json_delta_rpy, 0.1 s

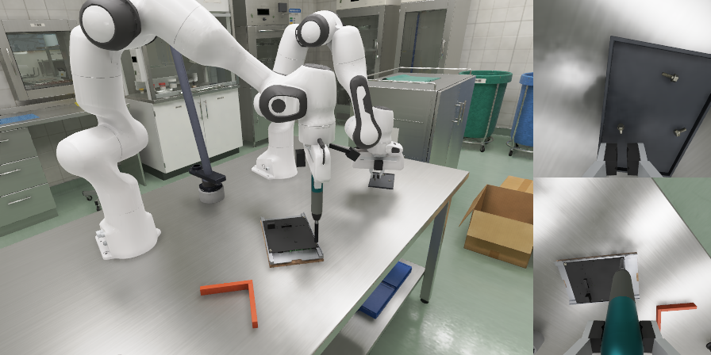R 523 -27 234, 0 1 -100, 70 -71 -1, 31. L 441 520 30, 0 0 -100, 86 51 -1, 9. Camera 964 -655 585, -64 65 -41, 73 69 -5

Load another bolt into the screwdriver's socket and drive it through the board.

{"right": {"position": {"x": 0.1, "y": 0.2, "z": -1.4}, "rotation": {"roll": 0.0, "pitch": 0.0, "yaw": 0.2}, "grip": 0.00}, "left": {"position": {"x": -0.2, "y": -0.3, "z": -3.2}, "rotation": {"roll": 0.0, "pitch": 0.0, "yaw": 0.2}, "grip": 0.12}}
